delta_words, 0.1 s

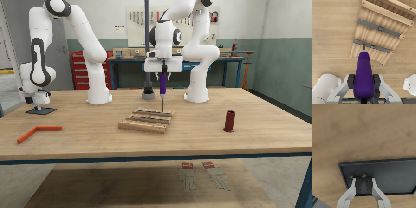R -758 407 1088, -1 100 -1, 95 1 -32, 10. L 37 195 972, -1 100 1, -100 -1 -4, 33. Camera 1186, 0 33 94, 100 0 0

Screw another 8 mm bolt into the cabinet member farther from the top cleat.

R down 3 tipaway 0 open 1 L down 3 tipaway 0 close 33
